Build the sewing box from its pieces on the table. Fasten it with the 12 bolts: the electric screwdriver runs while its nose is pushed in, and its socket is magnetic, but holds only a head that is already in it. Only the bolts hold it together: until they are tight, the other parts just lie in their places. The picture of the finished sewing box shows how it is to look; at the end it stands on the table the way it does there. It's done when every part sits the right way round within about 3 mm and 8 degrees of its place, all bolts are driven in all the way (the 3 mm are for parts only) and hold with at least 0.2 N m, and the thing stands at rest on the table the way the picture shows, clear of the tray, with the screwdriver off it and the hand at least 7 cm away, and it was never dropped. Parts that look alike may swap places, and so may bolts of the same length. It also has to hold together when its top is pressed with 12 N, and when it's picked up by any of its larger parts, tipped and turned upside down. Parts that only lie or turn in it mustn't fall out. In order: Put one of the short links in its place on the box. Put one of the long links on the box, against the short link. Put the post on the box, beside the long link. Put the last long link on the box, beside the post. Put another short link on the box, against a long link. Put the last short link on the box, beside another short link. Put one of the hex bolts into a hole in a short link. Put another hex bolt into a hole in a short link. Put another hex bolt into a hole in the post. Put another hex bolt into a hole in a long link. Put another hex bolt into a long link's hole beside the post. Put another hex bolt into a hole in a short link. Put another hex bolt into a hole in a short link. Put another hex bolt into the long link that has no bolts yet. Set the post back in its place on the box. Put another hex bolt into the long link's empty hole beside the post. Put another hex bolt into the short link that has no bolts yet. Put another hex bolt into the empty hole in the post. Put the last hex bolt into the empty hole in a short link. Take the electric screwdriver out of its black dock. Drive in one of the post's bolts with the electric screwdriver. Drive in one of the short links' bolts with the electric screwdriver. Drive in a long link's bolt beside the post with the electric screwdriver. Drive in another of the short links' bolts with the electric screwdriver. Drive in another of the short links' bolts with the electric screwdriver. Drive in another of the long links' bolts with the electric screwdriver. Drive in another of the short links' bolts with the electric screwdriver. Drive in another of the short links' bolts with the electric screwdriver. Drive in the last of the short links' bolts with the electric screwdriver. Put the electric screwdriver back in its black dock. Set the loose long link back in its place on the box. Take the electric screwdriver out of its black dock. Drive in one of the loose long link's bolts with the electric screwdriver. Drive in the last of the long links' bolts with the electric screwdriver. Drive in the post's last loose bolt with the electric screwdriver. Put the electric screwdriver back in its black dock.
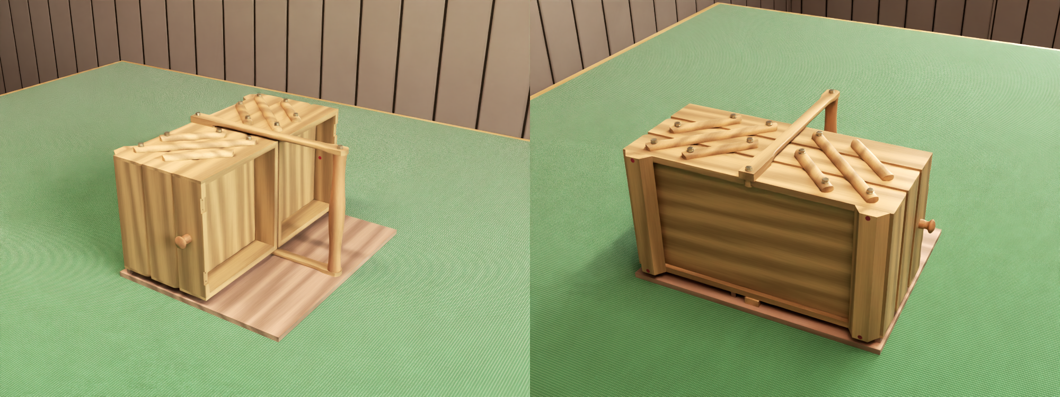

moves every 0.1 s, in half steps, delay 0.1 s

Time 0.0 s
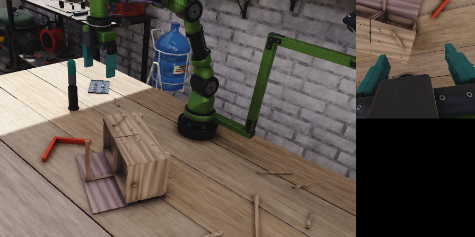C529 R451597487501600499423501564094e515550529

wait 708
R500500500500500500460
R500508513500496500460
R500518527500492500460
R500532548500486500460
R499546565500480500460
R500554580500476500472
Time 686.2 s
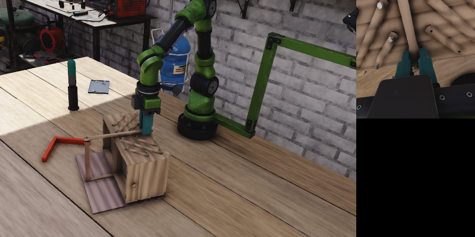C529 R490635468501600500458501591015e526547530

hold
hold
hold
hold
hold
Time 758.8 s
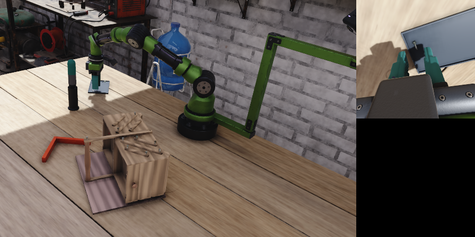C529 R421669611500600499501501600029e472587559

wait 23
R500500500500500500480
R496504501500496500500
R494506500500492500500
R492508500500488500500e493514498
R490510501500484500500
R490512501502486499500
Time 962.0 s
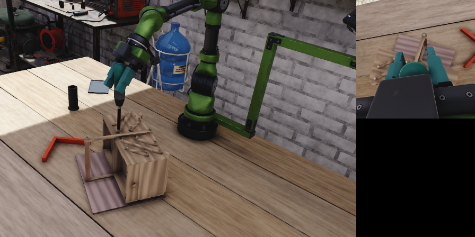C529 R465599461463579451422502563037e539544547

hold
hold
hold
hold
hold
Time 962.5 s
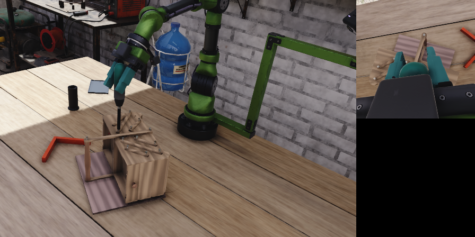C529 R465599461463579451422503563037e539544547

R499518503
hold
hold
R496518501
hold
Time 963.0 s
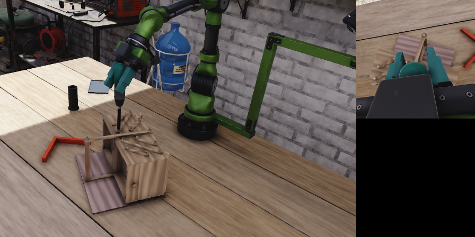C529 R465599462463578450422502563037e539544547

hold
hold
hold
hold
R496520501
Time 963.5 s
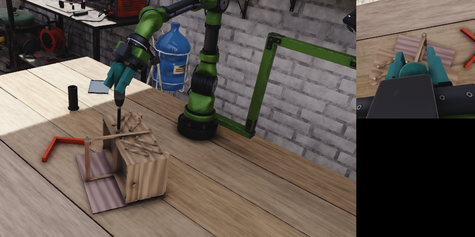C529 R465599461463579451422502563037e539544547

hold
hold
hold
hold
R497520503
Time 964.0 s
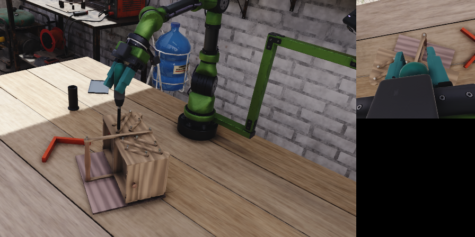C529 R465599461463579451422503563037e539544547

hold
hold
hold
hold
hold
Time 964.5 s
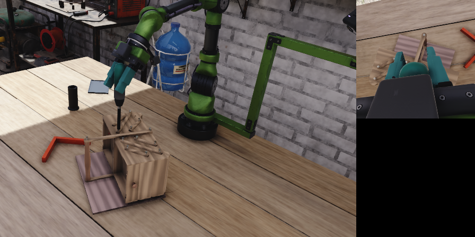C529 R465599462463578450422503563037e539544547

hold
hold
R500510500
R502494499
R504486499
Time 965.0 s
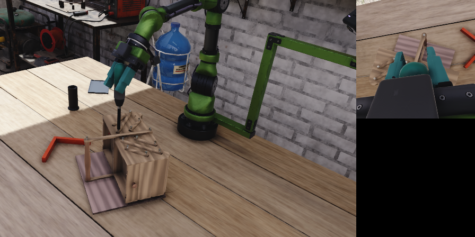C529 R465599462463578450422502563037e539544547

R502488499
R499484498
R500484500
R498484501
R494484502
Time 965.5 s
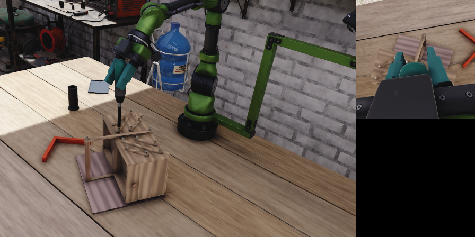C529 R466596461462579452422501563037e539544547

R495488504
hold
hold
R500498500
hold
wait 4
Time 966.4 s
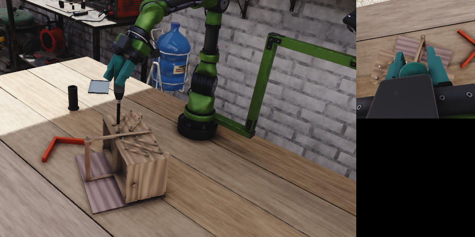C529 R465593462462579452422501563037e539544547

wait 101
R508498504
R523500512
R542500520
R556498526
R561496527
R556498525
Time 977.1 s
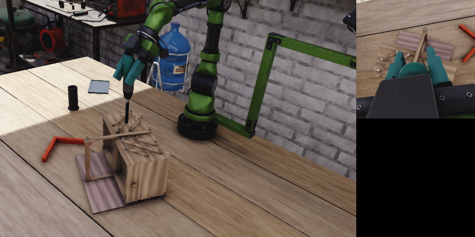C529 R473594466462579451422501563037e543544555

R543506518
R527518513
R513524507
R503524503
R501516502
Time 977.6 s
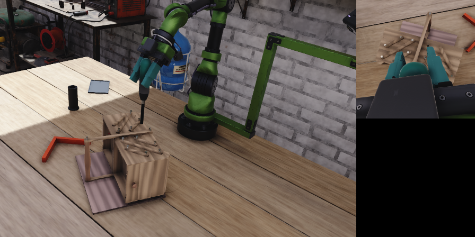C529 R483597470462579452422501563037e547546562

hold
hold
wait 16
R500500500
R500504500
hold
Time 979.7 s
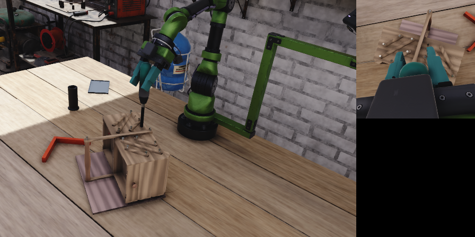C529 R483599470462579452422501563037e547546562

R500504500
hold
R502502499
R502502499
R500502500
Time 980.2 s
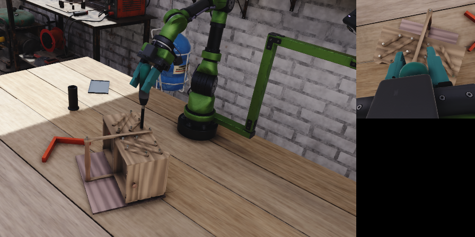C529 R483600470462579452422501563037e547546562

R500502500
R500502500
R500502500
R501502502
hold
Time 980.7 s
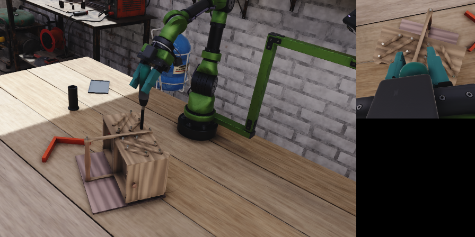C529 R483601470462579452422501563037e547546562

hold
hold
hold
hold
hold
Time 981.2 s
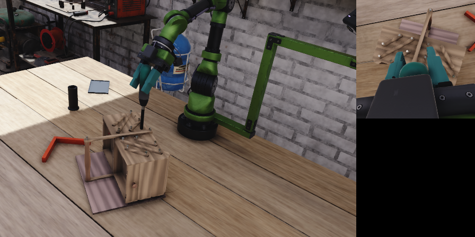C529 R483601470462579451422501563037e547546562

hold
hold
hold
hold
hold
